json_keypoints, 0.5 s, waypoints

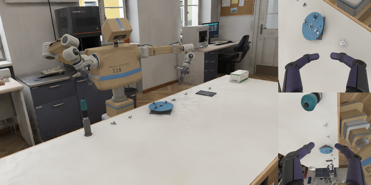R 350 -398 276, 10 43 -90, -97 25 1, 56, tips 0 -36 146, 0 36 146. L 421 290 142, 6 -58 -81, -68 57 -46, 26, tips 0 22 130, 0 -21 130. Base. Camera 1530 -1005 643, -74 60 -31, 64 76 -7
{"right": {"points": [338.2, -448.9, 384.2, 386.7, -407.4, 275.7, 313.1, -388.1, 276.8], "thumb": [0.0, -36.5, 146.4], "index": [0.0, 36.2, 146.0]}, "left": {"points": [414.5, 359.2, 239.8, 405.6, 302.8, 131.7, 437.3, 276.3, 152.9], "thumb": [0.0, 22.2, 129.7], "index": [0.0, -20.9, 129.9]}, "base": [0.0, 0.0, 0.000]}

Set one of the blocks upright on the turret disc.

{"right": {"points": [338.3, -449.3, 383.4, 387.1, -407.9, 275.0, 313.2, -388.5, 276.1], "index": [0.0, 36.5, 146.1]}, "left": {"points": [424.1, 328.9, 243.3, 419.4, 301.6, 124.1, 418.4, 257.8, 143.9], "thumb": [0.0, 22.6, 129.7], "index": [0.0, -22.0, 130.1]}, "base": [0.0, 0.2, 0.000]}
